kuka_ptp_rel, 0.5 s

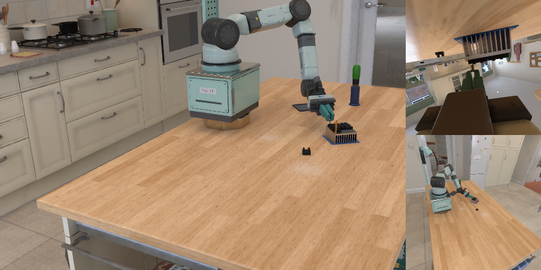R joints -62 77 -28 113 -76 47 2, 433 19 82, 60 -76 -25, 78 62 0, 6. Camera 955 -1664 642, -51 79 -34, 85 53 -4

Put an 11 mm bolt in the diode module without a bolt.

PTP_REL {A1 0.11, A2 0.75, A3 0.20, A4 -0.47, A5 0.07, A6 0.00, A7 0.34}
GRIP(0.0)
